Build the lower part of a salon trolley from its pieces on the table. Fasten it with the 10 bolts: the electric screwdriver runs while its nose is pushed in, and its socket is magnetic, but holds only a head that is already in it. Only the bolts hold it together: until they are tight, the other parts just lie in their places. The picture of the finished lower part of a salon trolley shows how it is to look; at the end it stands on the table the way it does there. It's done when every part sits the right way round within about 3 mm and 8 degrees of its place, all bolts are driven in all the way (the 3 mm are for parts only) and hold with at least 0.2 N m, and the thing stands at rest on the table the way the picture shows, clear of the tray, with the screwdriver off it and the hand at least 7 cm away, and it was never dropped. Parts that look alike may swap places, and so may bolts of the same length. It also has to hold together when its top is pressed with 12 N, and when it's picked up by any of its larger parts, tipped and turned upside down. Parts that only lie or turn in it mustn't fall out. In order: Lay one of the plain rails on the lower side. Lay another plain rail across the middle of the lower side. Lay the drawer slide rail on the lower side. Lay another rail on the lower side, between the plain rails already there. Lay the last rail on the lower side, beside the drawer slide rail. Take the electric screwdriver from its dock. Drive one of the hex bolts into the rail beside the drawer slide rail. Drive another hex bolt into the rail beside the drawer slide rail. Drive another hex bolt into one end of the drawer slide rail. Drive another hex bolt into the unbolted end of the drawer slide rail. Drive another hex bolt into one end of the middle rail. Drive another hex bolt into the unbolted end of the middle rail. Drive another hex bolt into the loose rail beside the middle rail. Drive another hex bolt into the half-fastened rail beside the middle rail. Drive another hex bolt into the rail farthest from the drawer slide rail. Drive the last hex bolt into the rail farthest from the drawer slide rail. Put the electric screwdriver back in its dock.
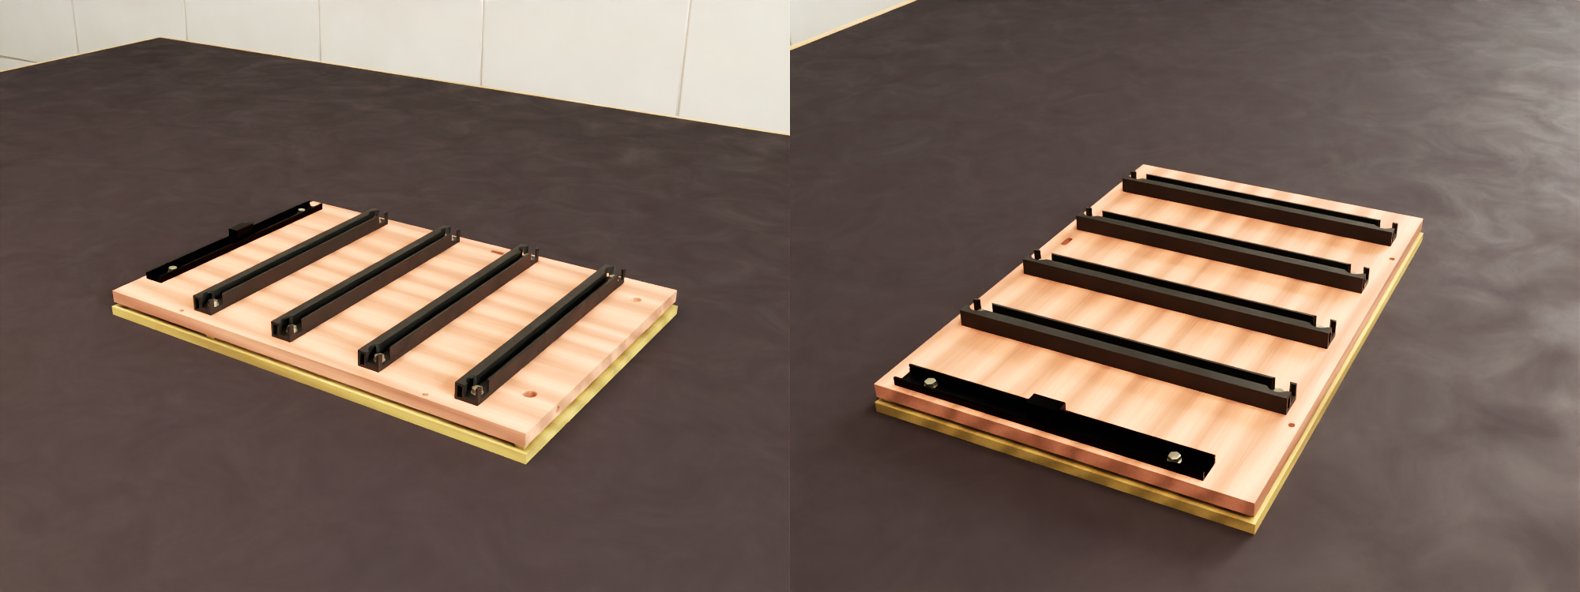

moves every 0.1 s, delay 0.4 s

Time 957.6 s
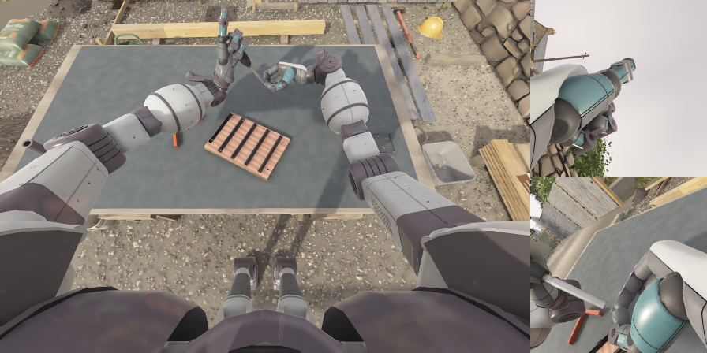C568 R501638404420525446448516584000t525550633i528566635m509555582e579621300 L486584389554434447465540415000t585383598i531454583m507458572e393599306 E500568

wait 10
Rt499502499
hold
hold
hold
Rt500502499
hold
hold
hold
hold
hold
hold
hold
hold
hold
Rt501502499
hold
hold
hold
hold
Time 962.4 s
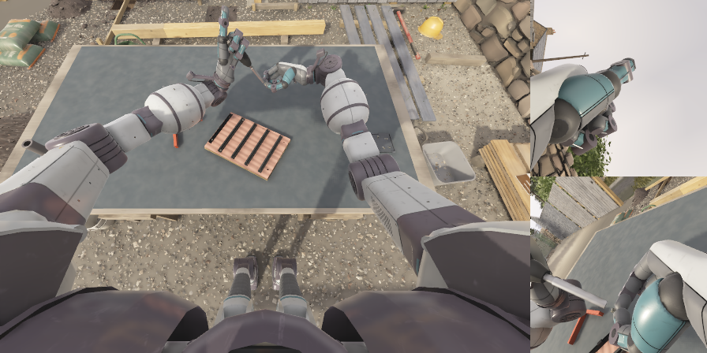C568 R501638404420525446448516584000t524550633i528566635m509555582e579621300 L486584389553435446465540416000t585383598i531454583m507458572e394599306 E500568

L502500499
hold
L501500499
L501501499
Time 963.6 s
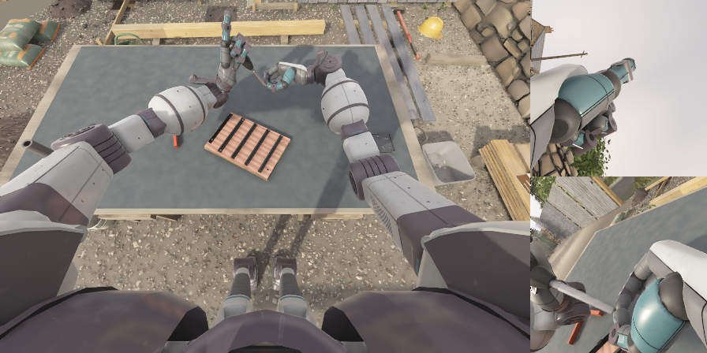C568 R502638404420525446448516584000t524550633i528566635m509555582e579621300 L488587388553435445464541416000t585383598i531454583m507458572e396600307 E500568

L499497500
L498495499
L497494499
L496493499e494495501
L496494499
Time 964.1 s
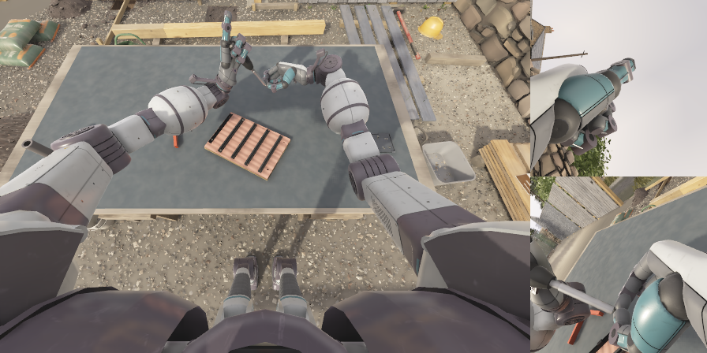C568 R501638404420525446448516584000t524550633i528566635m509555579e579621300 L488587388553435445464541416000t585383598i531454583m507458572e396600307 E500568

Rt500504498i500498499 L497495499
R500500500 L498497500
hold
hold
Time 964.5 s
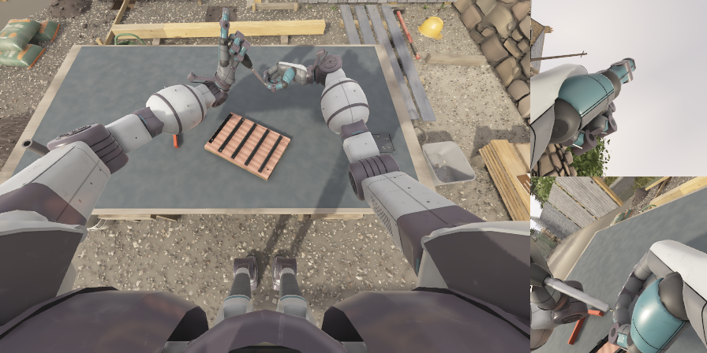C568 R501637404420525446448516584000t525550633i528564634m509556579e579621300 L487585388553435445464541416000t585383598i531454583m507458572e394599306 E500568

hold
hold
hold
hold
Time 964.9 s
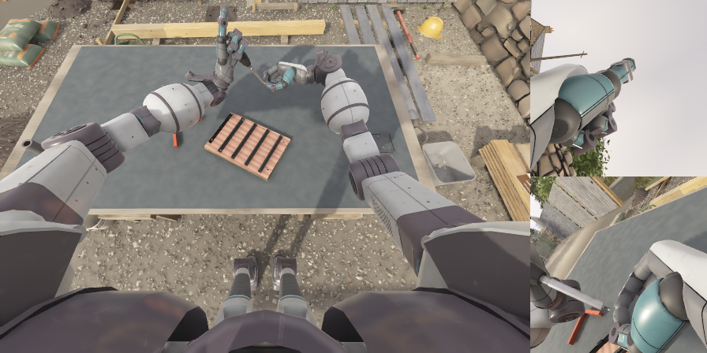C568 R501637404420525446448516584000t524551633i528565634m509556579e579621300 L486583388553435446464541416000t585383598i531454583m507458572e393598306 E500568

hold
hold
hold
hold
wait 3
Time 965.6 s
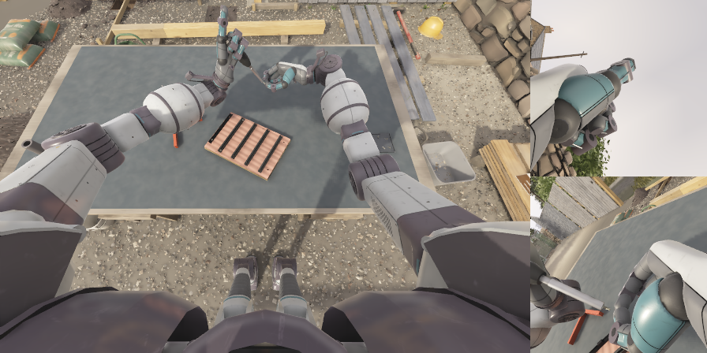C568 R501637404420525446448516584000t524551633i528565634m509556579e579621300 L486583388553435446464541416000t585383598i531454583m507458572e393598306 E500568

hold
hold
hold
hold
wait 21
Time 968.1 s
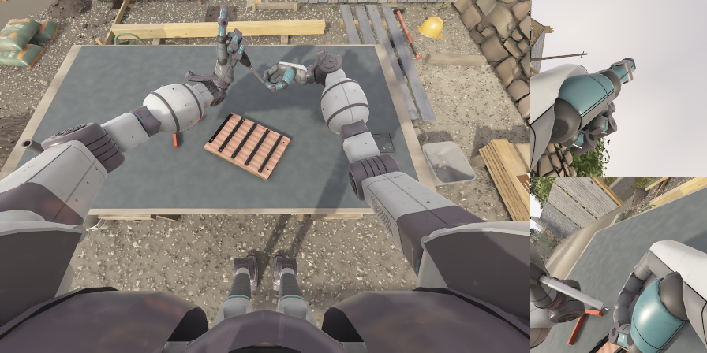C568 R501637404420525446448516584000t524551633i528565634m509556579e579621300 L486583388553435446464541416000t585383598i531454583m507458572e393598306 E500568

hold
hold
hold
hold
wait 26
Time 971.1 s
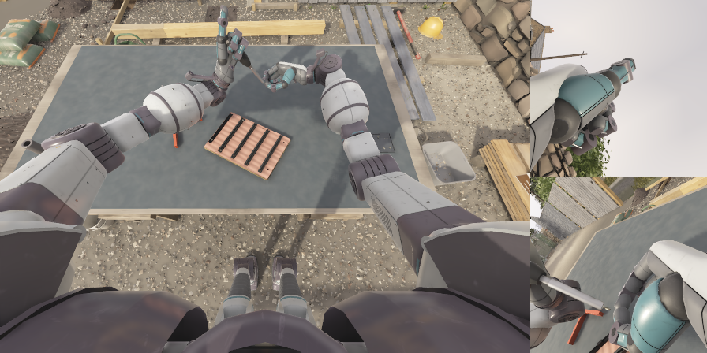C568 R501637404420525446448516584000t524551633i528565634m509556579e579621300 L486583388553435446464541416000t585383598i531454583m507458572e393598306 E500568

hold
hold
hold
hold
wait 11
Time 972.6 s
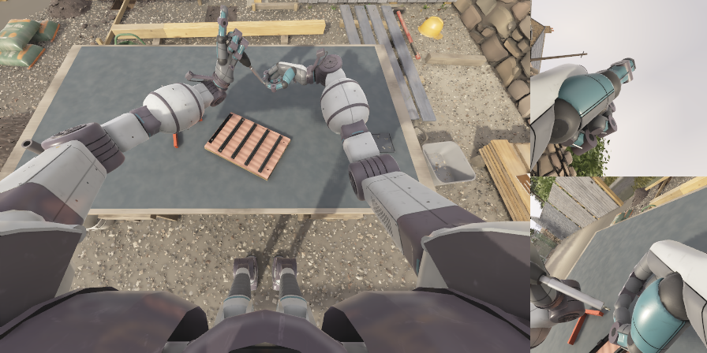C568 R501637404420525446448516584000t524551633i528565634m509556579e579621300 L486584388553435446464541416000t585383598i531454583m507458572e393598306 E500568

hold
hold
hold
hold
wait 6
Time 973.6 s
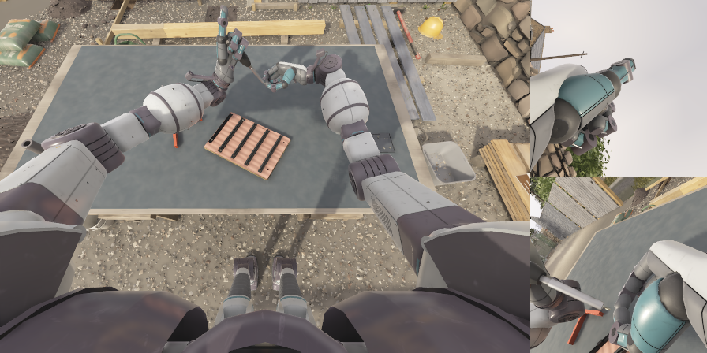C568 R501637404420525446448516584000t524551633i528565634m509556579e579621300 L486583388553435446464541416000t585383598i531454583m507458572e393598306 E500568

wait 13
R501500500
R503499501
R507498503 L500498499
R512497506500501500500t500501499i500500499m500499503 L499497499
R518497506500503499500t500496500i499505501m500498509 L498497499501500501500
R524497502498506496500t500493500i499508501m500500510 L497498499500500502500
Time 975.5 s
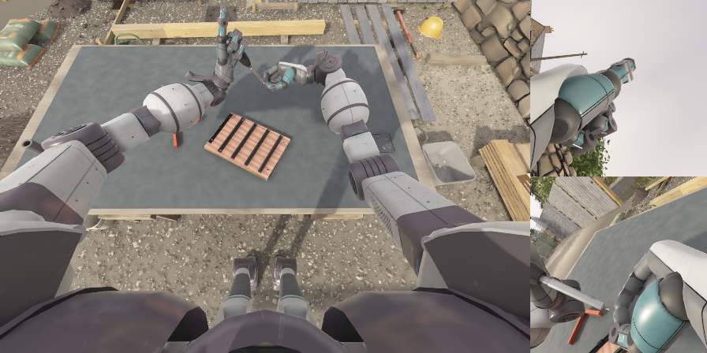C568 R502637404420525446448516584000t524551633i528565634m509556579e579621300 L486584388553435446464541416000t585383598i531454583m507458572e393598306 E500568

R528498497497508494500m500497507 L497498498500499503500
R531497492496511493500m500499505 L497500498500499505500
R533497488495514492500m500500504 L496502498500499506500
R533498487494515491500 L496504498499499506500
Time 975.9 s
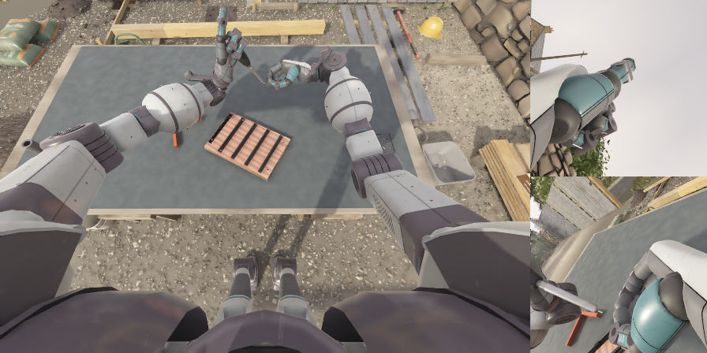C568 R508636406418525448451517586000t524549633i528568635m509554585e583621299 L485583387553435445464541416000t585383598i531454583m507458572e391597306 E500568

R532500487494515491500 L496505497499499506500
R531501487495515491500 L496505498499499506500
R531502486495515491500 L496506499500499506500
R531501486495515491500 L497506499500499506500
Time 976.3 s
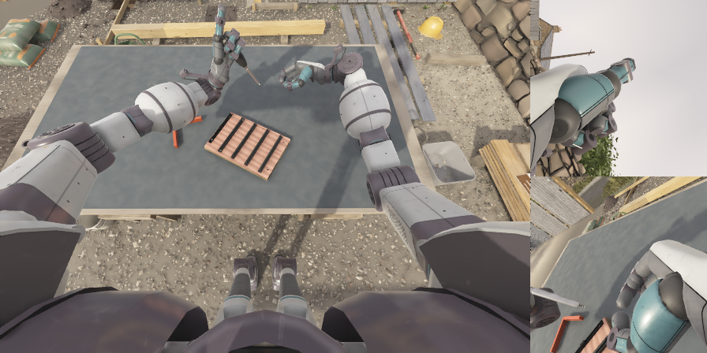C568 R521636403414532461470528591000t524544633i527573635m509554592e597624287 L484584387558438447462537415000t585383598i531454583m507458572e387595304 E500568

R532502486495515491500 L496507499499499506500
R531503486494515491500 L497508499499499506500
R530505486494515491500 L497509499500499506500
R531505487494514491500 L496508499500499506500
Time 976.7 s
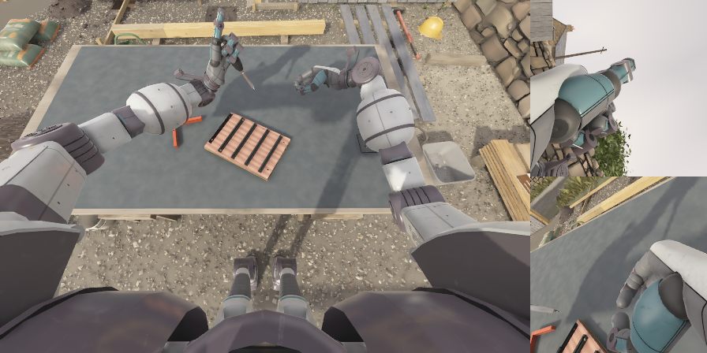C568 R533637399412541476492537593000t524544633i527573635m509554592e608625276 L483586386563442449461533414000t585383598i531454583m507458572e383593303 E500568

R531506488494514491500 L495509500499499506500
R530505489495515491500 L495508500499499506500
R530507488494515490500 L496508499499499506500
R531506488494514490500 L496508498500499506500
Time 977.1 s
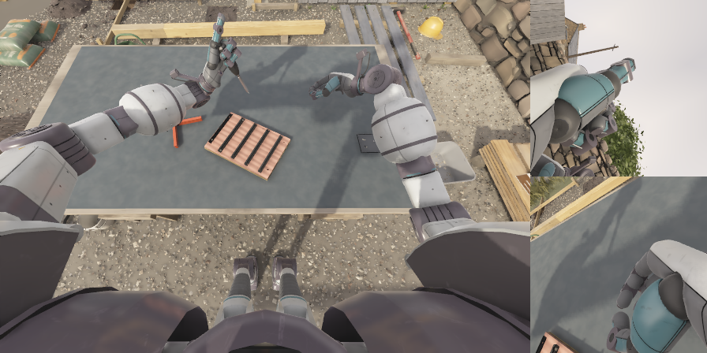C568 R546638394415551493519543588000t524544633i527573635m509554592e619624265 L481590386569447451459528413000t585383598i531454583m507458572e380591301 E500568

R532506488494514490500 L497509499500499506500
R531508488494515490500 L497510499499499507500
R529510489494515490500 L497511499499499507500
R530509489494515490500 L496511499499499506500
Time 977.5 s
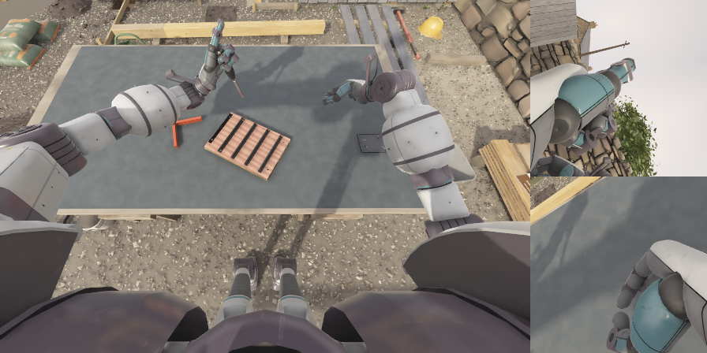C568 R562642389423564508546546576000t524544633i527573635m509554592e627622256 L479595386574452453459522412000t585383598i531454583m507458572e376589299 E500568

R531508489494515490500 L497511499500499506500
R530508488494514490500e507495497 L497511499500499507500
R529509488493514490500 L496512500499499507500
R530509488493515490500 L495513500499498506500
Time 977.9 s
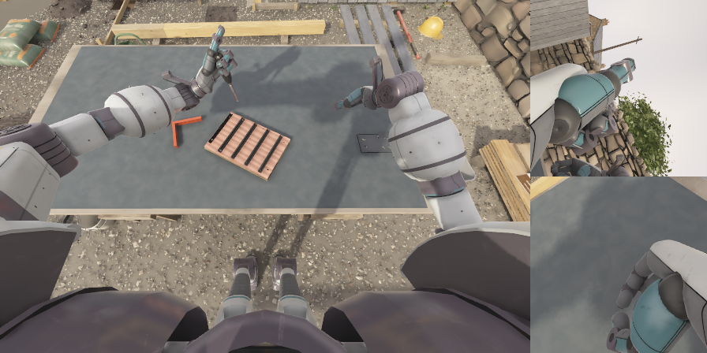C568 R576645385436574519568543559000t524544633i527573635m509554592e630621251 L478600386579458455458517411000t585383598i531454583m507458572e373587298 E500568

R529510488494515490500 L496513499500498506500
R528510488494515490500 L497512498500499505500
R527510488493515490500 L498509498500500504500
R528511489493515490500e499498506 L499510499500500503500
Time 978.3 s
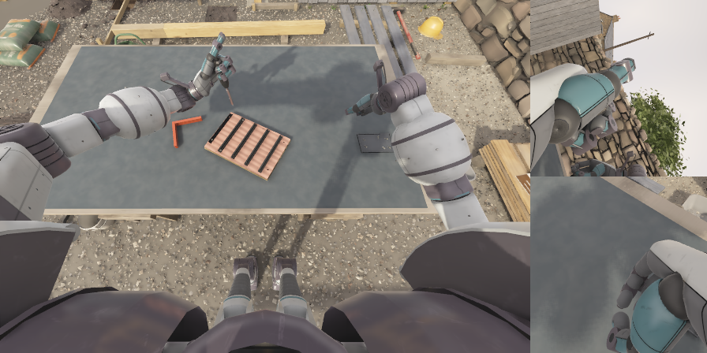C568 R588648380450583524582538542000t524544633i527573635m509554592e632619250 L477604386582463456458513410000t585383598i531454583m507458572e371586297 E500568

R528512490493515490500 L500509500500500502500
R529513491493515490500 L501508500
R529515492493515490500 L501508500
R529514492494515491500 L500507499
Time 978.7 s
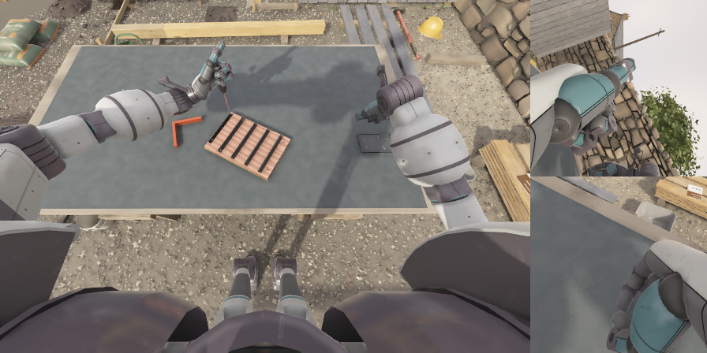C568 R603653375470592526595527516000t524544633i527573635m509554592e632619250 L476610385585468458459509409000t585383598i531454583m507458572e370585296 E500568

R527515490494514491500e498500509 L499506499
R522518491494512492500 L499506499e501500502
R516521493495509494500 L499507500
R510521496497505496500 L500505501
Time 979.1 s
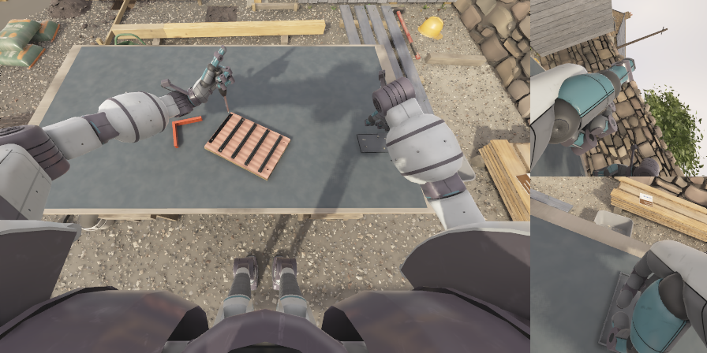C568 R616658371488597523599514493000t524544633i527573635m509554592e631620253 L476614385585469458459508409000t585383598i531454583m507458572e371587296 E500568

R506521498 L500506500
R503516499500501499500 L500503500
R501509499 L501501500
R500504499500500500500
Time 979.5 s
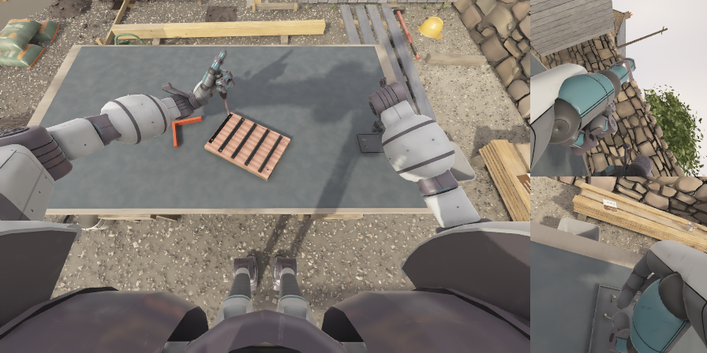C568 R625666368501598518597503476000t524544633i527573635m509554592e629620254 L475617385585469458459508409000t585383598i531454583m507458572e372588297 E500568

L500500500500500501500
L500500500
hold
hold
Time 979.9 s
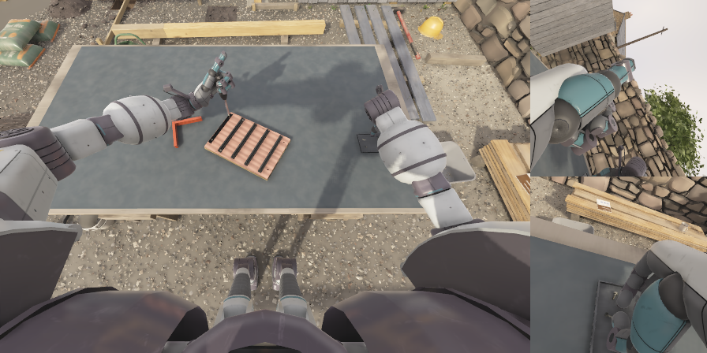C568 R627672367503598517597502475000t524544633i527573635m509554592e628622254 L476619385585469458459508409000t585383598i531454583m507458572e373588297 E500568

hold
hold
hold
hold
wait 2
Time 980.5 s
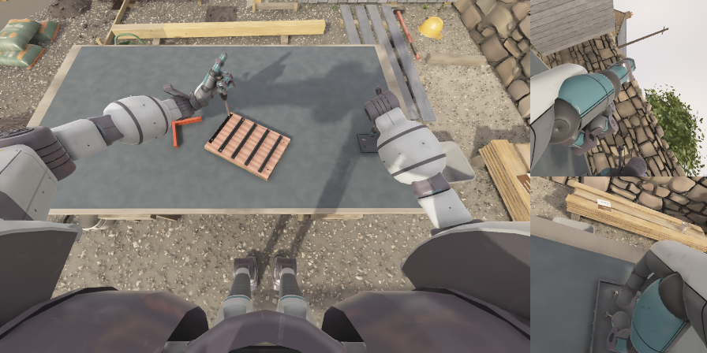C568 R627672367502598517597502475000t524544633i527573635m509554592e628621254 L476619385585469458459508409000t585383598i531454583m507458572e373588297 E500568

hold
hold
hold
hold
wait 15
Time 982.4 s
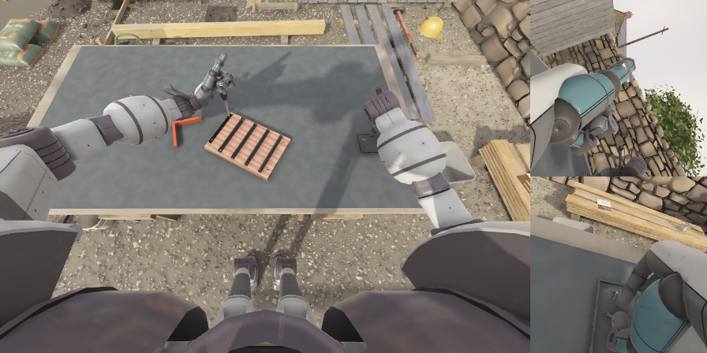C568 R627672367502598517597502475000t524544633i527573635m509554592e628621254 L476619385585469458459508409000t585383598i531454583m507458572e373588297 E500568

hold
hold
hold
hold
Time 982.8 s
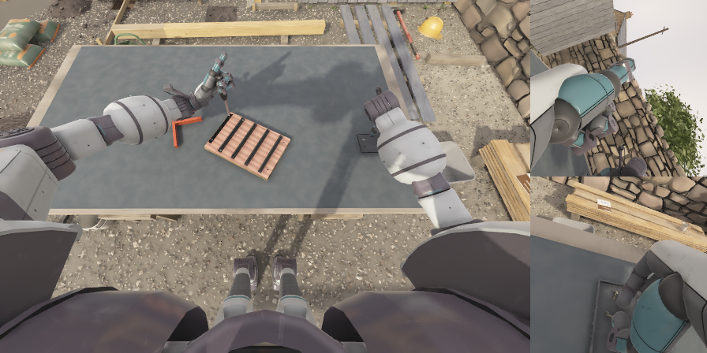C568 R627672367502598517597502475000t524544633i527573635m509554592e628621254 L476619385585469458459508409000t585383598i531454583m507458572e373588297 E500568

hold
hold
hold
hold
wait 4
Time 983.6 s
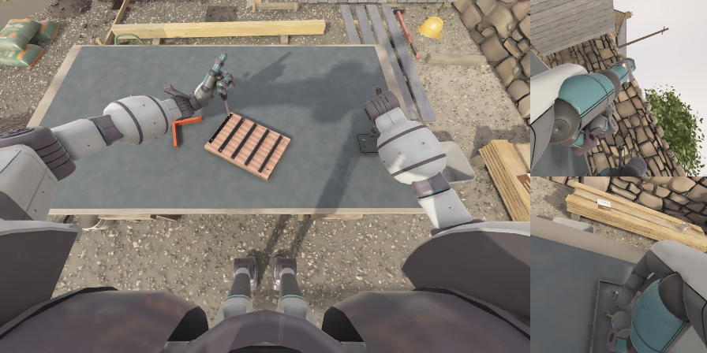C568 R627672367502598517597502475000t524544633i527573635m509554592e628621254 L476619385585469458459508409000t585383598i531454583m507458572e373588297 E500568

hold
hold
hold
hold
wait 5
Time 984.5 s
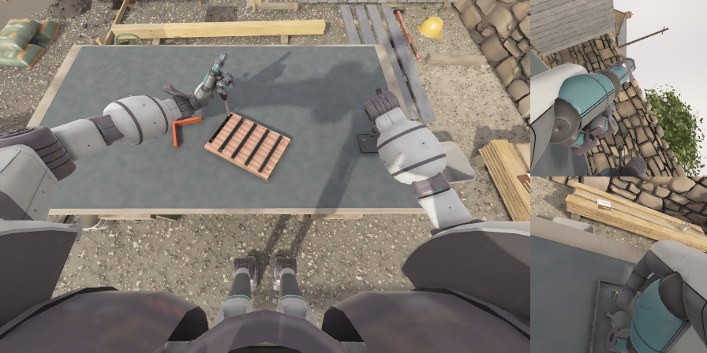C568 R627672367502598517597502475000t524544633i527573635m509554592e628621254 L476619385585469458459508409000t585383598i531454583m507458572e373588297 E500568

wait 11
L500501500
L500503500
L500504500
L501504500
L501503500
L500503500
L499502500
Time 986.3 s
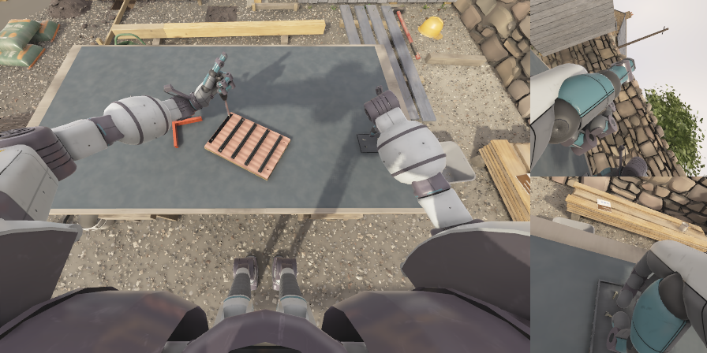C568 R627672367502598517597502475000t524544633i527573635m509554592e628621254 L475620385585469458459508409000t585383598i531454583m507458572e373589297 E500568

L500502500
L501501499
L501501499
R500500500 L501501499
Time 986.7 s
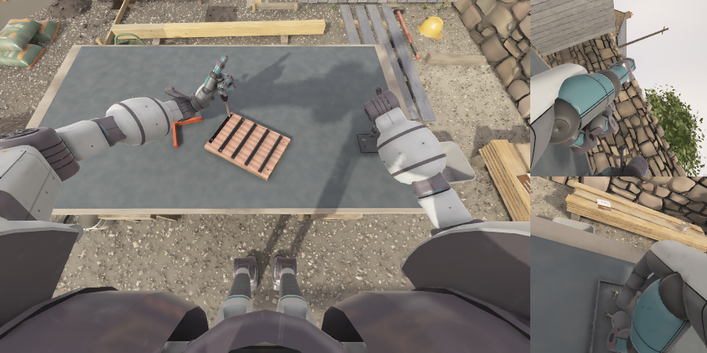C568 R627672367502598517597502475000t524544633i527573635m509554592e628621254 L476621385585469458459508409000t585383598i531454583m507458572e374589297 E500568

L500502499
hold
L500501499
L501501499
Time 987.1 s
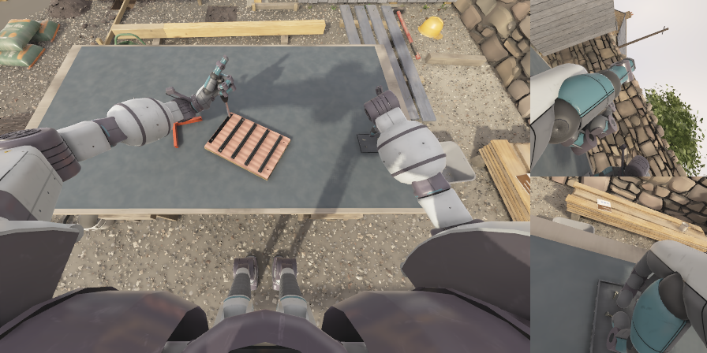C568 R627672367502598517597502475000t524544633i527573635m509554592e628621254 L476622385585469458459508409000t585383598i531454583m507458572e374590297 E500568

L501502499
hold
L500499500
hold
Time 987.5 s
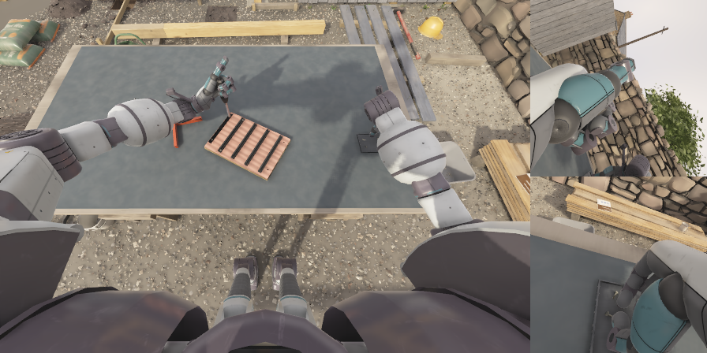C568 R627672367502598517597502475000t524544633i527573635m509554592e628621254 L476623385585469458459508409000t585383598i531454583m507458572e375590297 E500568

hold
hold
hold
hold
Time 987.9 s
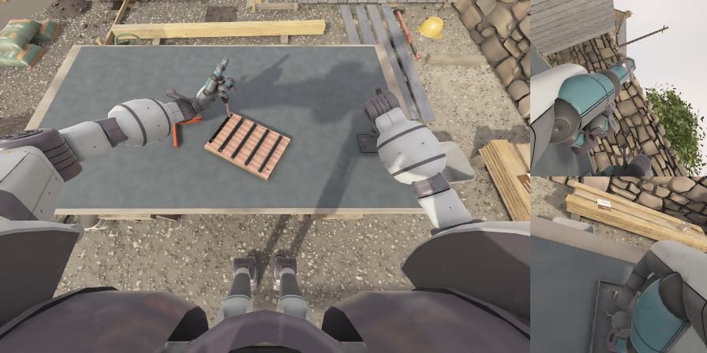C568 R627672367502598517597502475000t524544633i527573635m509554592e628622254 L476623385586470458458508409000t585383598i531454583m507458572e375590297 E500568

hold
hold
hold
hold
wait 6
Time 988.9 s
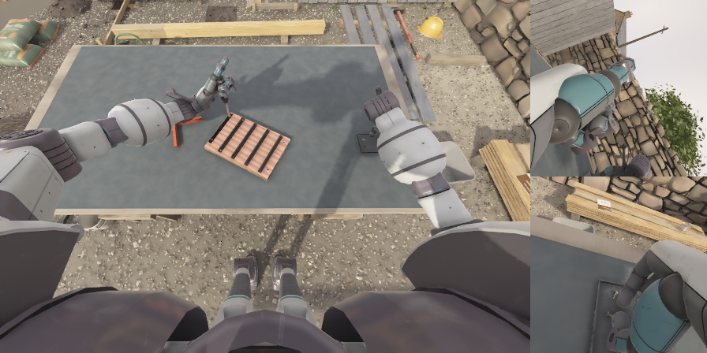C568 R627672367502598517597502475000t524544633i527573635m509554592e628621254 L476623385585469458459508409000t585383598i531454583m507458572e375590297 E500568

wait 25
L500501500
L501503500
L501505499
hold
L500504500
hold
L500503500
L500503500
